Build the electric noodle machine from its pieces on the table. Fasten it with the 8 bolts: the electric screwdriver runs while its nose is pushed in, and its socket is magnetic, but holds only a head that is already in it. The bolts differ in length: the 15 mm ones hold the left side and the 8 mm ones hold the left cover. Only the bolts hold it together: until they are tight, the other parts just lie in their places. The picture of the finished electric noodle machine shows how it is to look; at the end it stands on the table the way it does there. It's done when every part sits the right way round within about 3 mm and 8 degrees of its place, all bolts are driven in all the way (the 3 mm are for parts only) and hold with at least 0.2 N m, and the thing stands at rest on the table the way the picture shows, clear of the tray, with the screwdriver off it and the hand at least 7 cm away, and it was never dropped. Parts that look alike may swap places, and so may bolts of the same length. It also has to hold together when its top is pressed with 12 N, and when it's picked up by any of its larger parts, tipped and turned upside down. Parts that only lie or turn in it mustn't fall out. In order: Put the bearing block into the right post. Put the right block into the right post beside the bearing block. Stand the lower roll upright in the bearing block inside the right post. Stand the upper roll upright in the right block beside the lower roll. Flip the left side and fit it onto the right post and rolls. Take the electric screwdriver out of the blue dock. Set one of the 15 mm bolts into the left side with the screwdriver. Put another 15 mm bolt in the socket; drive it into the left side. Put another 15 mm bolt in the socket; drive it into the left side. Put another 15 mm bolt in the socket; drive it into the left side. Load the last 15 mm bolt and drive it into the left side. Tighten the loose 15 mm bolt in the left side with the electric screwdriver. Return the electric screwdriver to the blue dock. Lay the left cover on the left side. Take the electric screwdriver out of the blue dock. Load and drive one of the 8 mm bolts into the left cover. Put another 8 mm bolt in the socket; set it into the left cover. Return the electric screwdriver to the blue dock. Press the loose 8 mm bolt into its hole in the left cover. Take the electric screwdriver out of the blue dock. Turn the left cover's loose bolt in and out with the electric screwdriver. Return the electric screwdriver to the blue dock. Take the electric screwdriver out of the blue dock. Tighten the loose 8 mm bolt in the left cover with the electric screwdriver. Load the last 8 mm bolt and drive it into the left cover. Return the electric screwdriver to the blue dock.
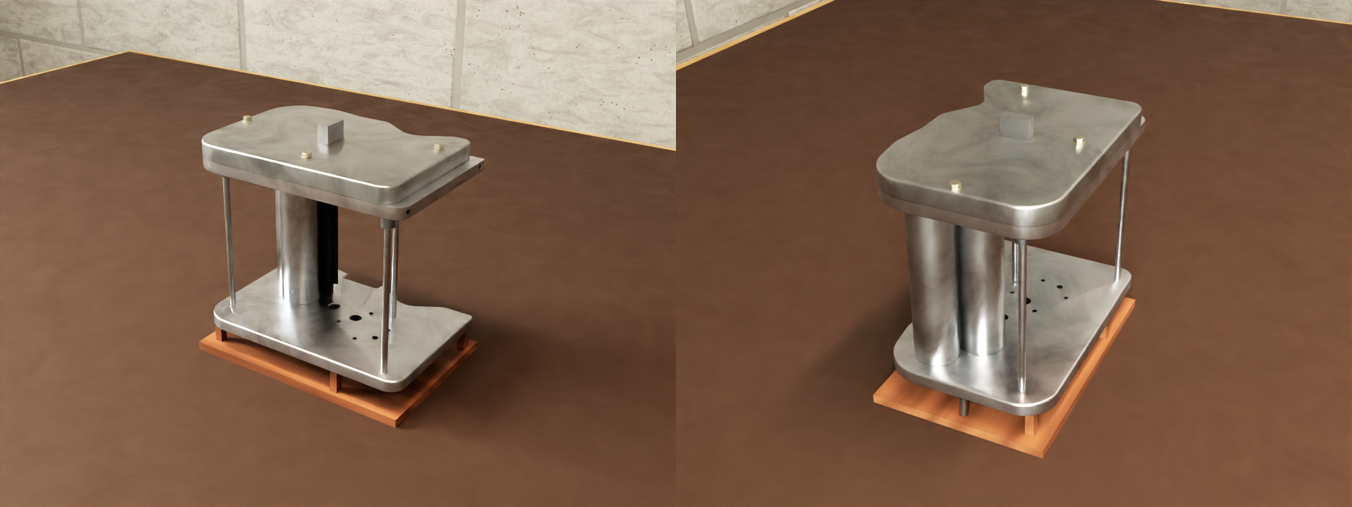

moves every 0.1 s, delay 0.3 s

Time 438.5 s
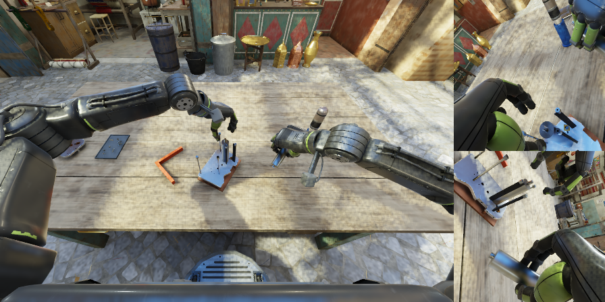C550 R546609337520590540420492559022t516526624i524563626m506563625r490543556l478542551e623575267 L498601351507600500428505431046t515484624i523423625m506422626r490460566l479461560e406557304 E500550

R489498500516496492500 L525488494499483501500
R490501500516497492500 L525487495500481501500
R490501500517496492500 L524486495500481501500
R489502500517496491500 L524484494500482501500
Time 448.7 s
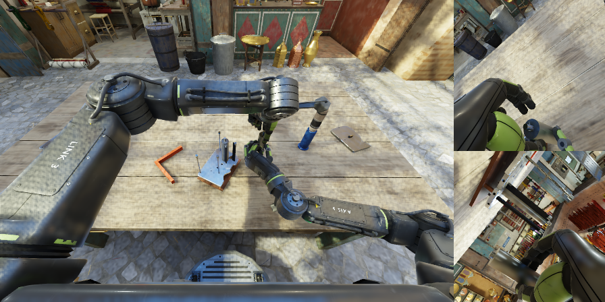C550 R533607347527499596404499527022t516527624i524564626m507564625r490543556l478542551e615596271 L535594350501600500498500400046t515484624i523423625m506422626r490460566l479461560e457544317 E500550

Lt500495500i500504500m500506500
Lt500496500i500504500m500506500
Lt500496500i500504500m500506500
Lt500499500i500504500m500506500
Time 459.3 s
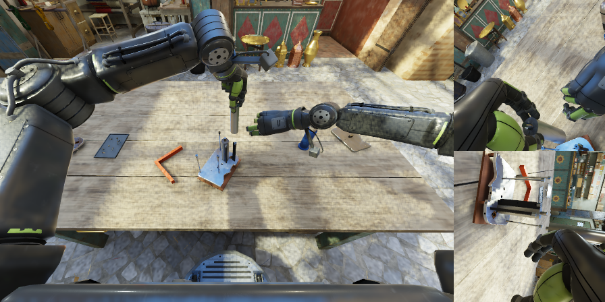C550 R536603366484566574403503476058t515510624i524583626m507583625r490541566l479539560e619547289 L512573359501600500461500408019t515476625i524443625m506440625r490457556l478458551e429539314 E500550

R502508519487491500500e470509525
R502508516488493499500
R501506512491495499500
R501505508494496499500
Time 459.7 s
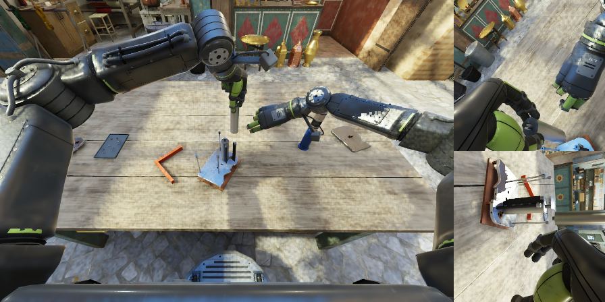C550 R537608374475578557407498463058t515510624i524583626m507583625r490541566l479539560e611556297 L511573360501600500461500408019t515476625i524443625m506440625r490457556l478458551e429539314 E500550

R500501504497498500500
hold
R500499499
R500499499
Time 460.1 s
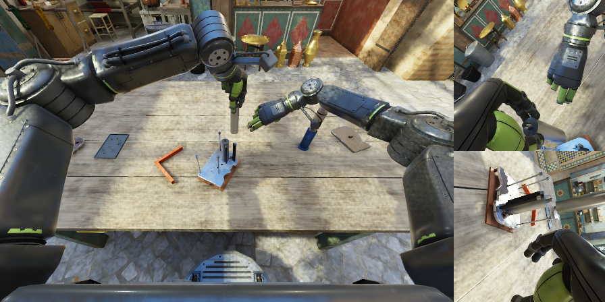C550 R538612379471586543411492456058t515510624i524583626m507583625r490541566l479539560e600558305 L512573359501600500461500408019t515476625i524443625m506440625r490457556l478458551e429539314 E500550

hold
hold
hold
hold
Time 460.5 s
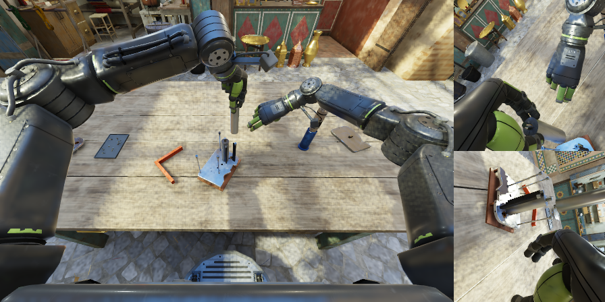C550 R538612380471586542411491455058t515510624i524583626m507583625r490541566l479539560e599559305 L512573359501600500461500408019t515476625i524443625m506440625r490457556l478458551e429539314 E500550

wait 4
Lt503476493
hold
hold
Lt502476493
hold
hold
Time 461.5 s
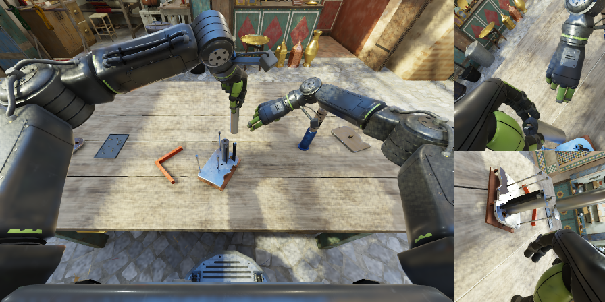C550 R538612380471586542411491455058t515510624i524583626m507583625r490541566l479539560e599559305 L512573359501600500461500408019t516476625i524443625m506440625r490457556l478458551e429539314 E500550

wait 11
Lt501476493
hold
hold
hold
hold
hold
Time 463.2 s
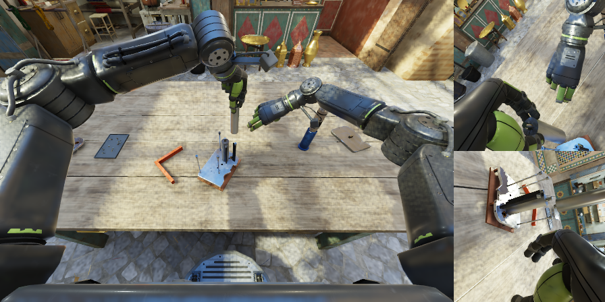C550 R538612380471586542411491455058t515510624i524583626m507583625r490541566l479539560e599559305 L512573359501600500461500408019t516476625i524443625m506440625r490457556l478458551e429539314 E500550

hold
hold
Lt502476493
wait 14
Lm500513493
hold
hold
Lm498512494
hold
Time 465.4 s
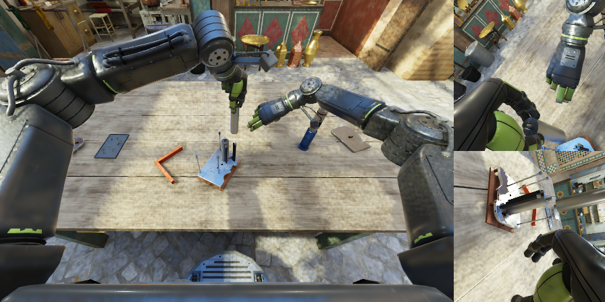C550 R538612380471586542411491455058t515510624i524583626m507583625r490541566l479539560e599559305 L512573359501600500461500408019t516476625i524443625m507440625r490457556l478458551e429539314 E500550

hold
Lm500513494
hold
hold
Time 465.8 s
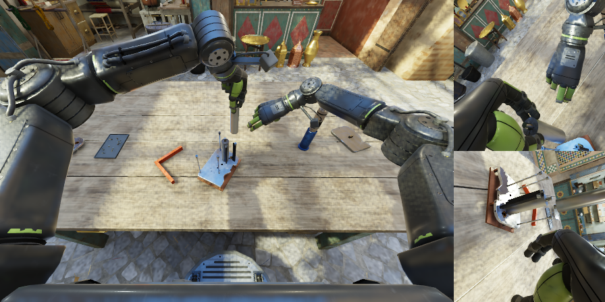C550 R538612380471586542411491455058t515510624i524583626m507583625r490541566l479539560e599559305 L512573359501600500461500408019t516476625i524443625m506440625r490457556l478458551e429539314 E500550

Lm498512494
hold
hold
Lm500513494
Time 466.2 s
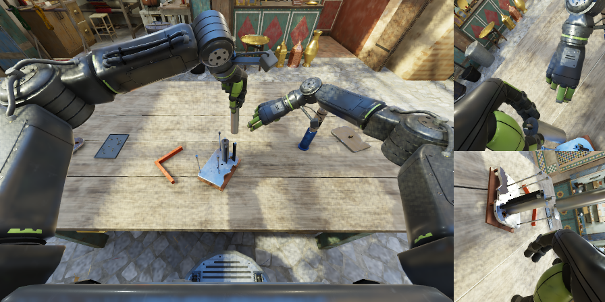C550 R538612380471586542411491455058t515510624i524583626m507583625r490541566l479539560e599559305 L512573359501600500461500408019t516476625i524443625m508440625r490457556l478458551e429539314 E500550

Lm500513493
hold
Lm499512494
hold
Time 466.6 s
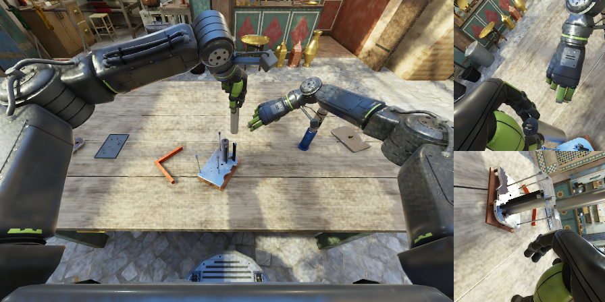C550 R538612380471586542411491455058t515510624i524583626m507583625r490541566l479539560e599559305 L512573359501600500461500408019t516476625i524443625m507440625r490457556l478458551e429539314 E500550

hold
hold
hold
Lt503476493
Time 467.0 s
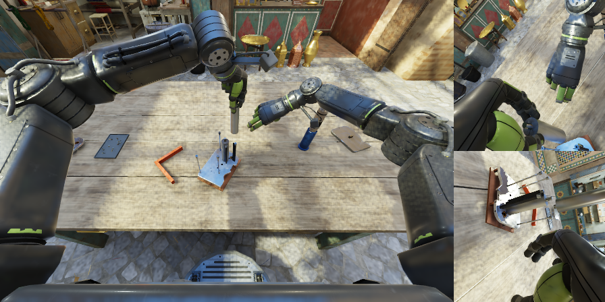C550 R538612380471586542411491455058t515510624i524583626m507583625r490541566l479539560e599559305 L512573359501600500461500408019t516476625i524443625m507440625r490457556l478458551e429539314 E500550

hold
L499498498
L500500498
L500503498501500501500
L500507497
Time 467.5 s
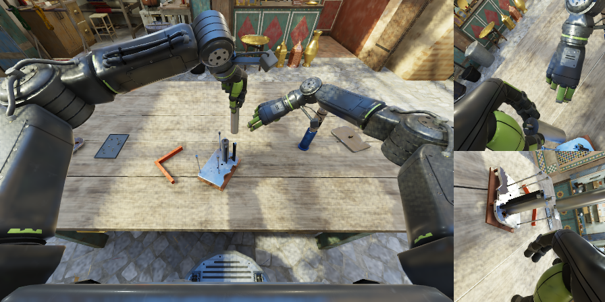C550 R538612380471586542411491455058t515510624i524583626m507583625r490541566l479539560e599559305 L512573359501600500461500408019t516476625i524443625m507440625r490457556l478458551e429539314 E500550

L500513497e500505501
L500519497
L500523497501500500500
L499526497
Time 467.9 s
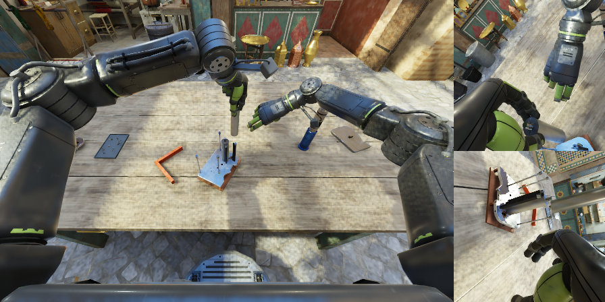C550 R538612380471586542411491455058t515510624i524583626m507583625r490541566l479539560e599559305 L512576359500600501461501408019t516476625i524443625m507440625r490457556l478458551e429540314 E500550

L498525498i497511496
L499525499
L499523499e500511501
Re498500501 L499519498
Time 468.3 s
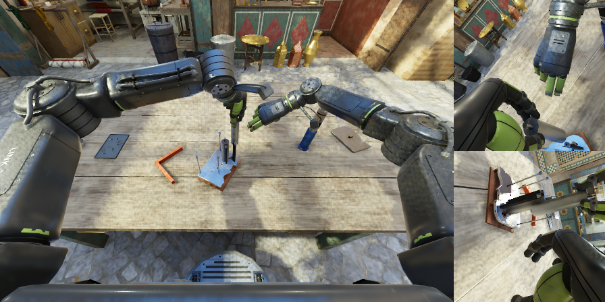C550 R538612380471586542411491455058t515510624i524583626m507583625r490541566l479539560e599559305 L512588358500600501461501408019t516476625i524443625m507440625r490457556l478458551e429546315 E500550

L498514498500500500500e499507500
L497513497499500501500
L498505498
L498508497499500500500
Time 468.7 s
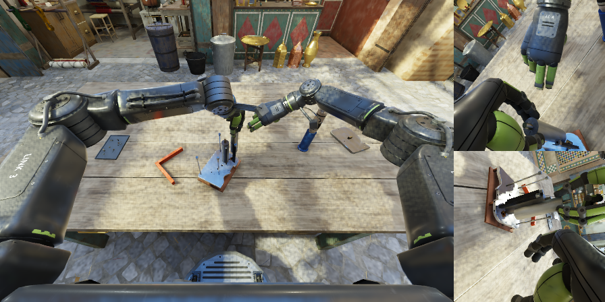C550 R533617375470586542411491455058t515510624i524583626m507583625r490541566l479539560e594562301 L507602354500600501461501408020t516476625i524443625m507440625r490457556l478458551e423555310 E500550

L498506497499500500500t501476493
L498505497
L499503498499500500500
L499501499
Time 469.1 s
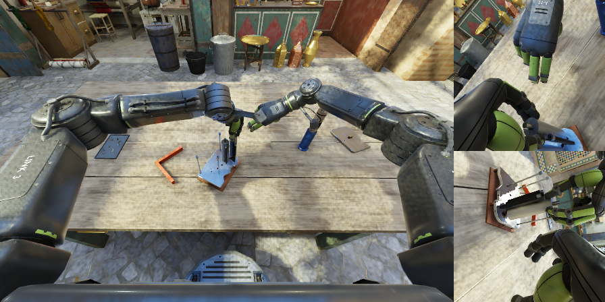C550 R533616375470586542411491455058t515510624i524583626m507583625r490541566l479539560e594562302 L506606353499600500461500408020t516476625i524443625m507440625r490457556l478458551e423557310 E500550

Li498511496
hold
L500498498
hold
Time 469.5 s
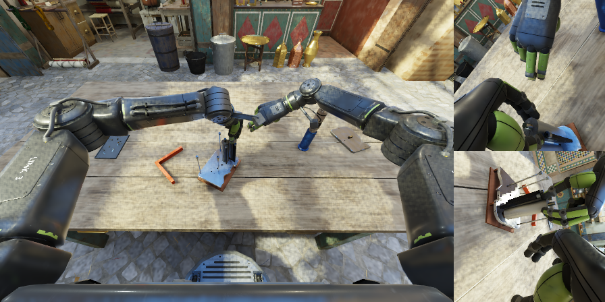C550 R533616375470586542411491455058t515510624i524583626m507583625r490541566l479539560e594562302 L506608353499600499461499408020t516476625i524443625m507440625r490457556l478458551e423558310 E500550

Lt503476493
Lm498513494
hold
hold
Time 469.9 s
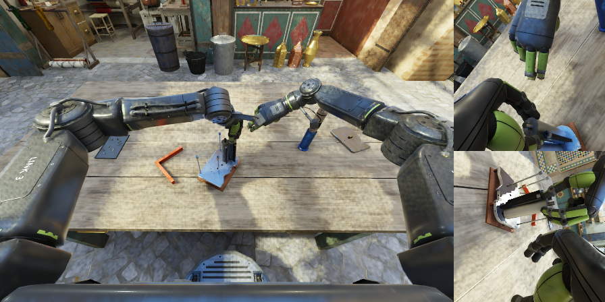C550 R533616375470586542411491455058t515510624i524583626m507583625r490541566l479539560e594562302 L506608353499600499461499408019t515476625i524443625m508440625r490457556l478458551e423558310 E500550

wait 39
L500498499
L502499498499500501500
L503499498499500502500
L502499498
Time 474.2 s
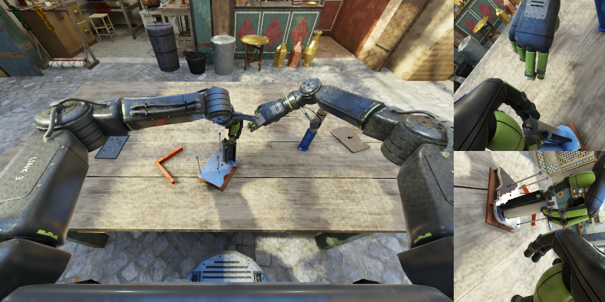C550 R533616375470586542411491455058t515510624i524583626m507583625r490541566l479539560e594562302 L506608353499600499461499408019t515476625i524443625m506440625r490457556l478458551e423558310 E500550

Lt505476493
L501500499
hold
L501501498
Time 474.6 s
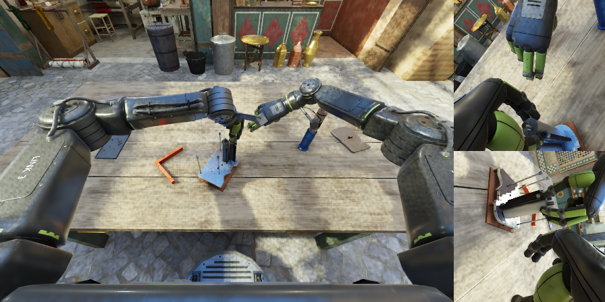C550 R534612375470586542411491455058t515510624i524583626m507583625r490541566l479539560e595558301 L508605352497600498461497408019t514476624i524444625m506440625r490457556l478458551e426554310 E500550

L501501499
L502500500t506475493
L503498502
L503497503
L504497503
